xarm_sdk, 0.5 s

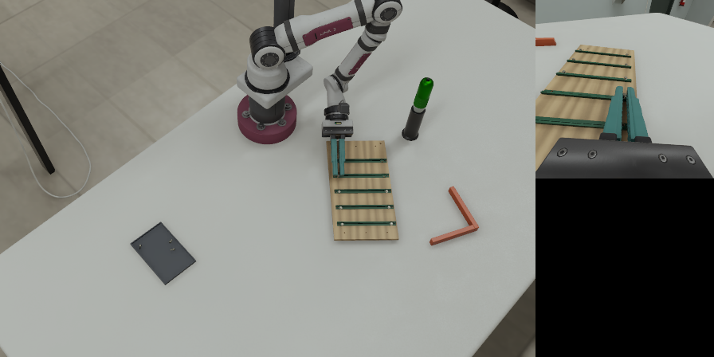R 275 -4 33, 66 -64 -39, -70 -72 1, 6. Camera 769 -769 1345, -39 39 -83, 71 71 0
arm.set_servo_cartesian([274.9, -3.8, 32.8, 178.7, -67.1, -42.9])
arm.set_gripper_position(66)

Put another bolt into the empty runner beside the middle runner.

arm.set_servo_cartesian([273.7, -4.9, 30.0, 178.9, -67.1, -43.1])
arm.set_gripper_position(0)
